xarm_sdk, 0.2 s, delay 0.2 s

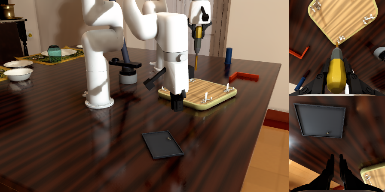R 460 -424 115, 5 6 -100, -73 69 0, 13. L 341 113 269, 1 0 -100, -81 -58 -1, 31. Camera 766 -1201 454, -45 82 -35, 88 48 0
right.set_servo_cartesian([459.7, -424.5, 115.0, -180.0, 4.4, -133.3])
right.set_gripper_position(120)
left.set_servo_cartesian([341.4, 112.7, 269.2, -179.5, -0.5, -54.5])
left.set_gripper_position(300)

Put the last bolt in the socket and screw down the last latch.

right.set_servo_cartesian([470.6, -468.2, 84.8, -180.0, 0.3, -157.8])
left.set_servo_cartesian([341.5, 112.6, 270.3, -179.5, -0.4, -54.5])
left.set_gripper_position(0)
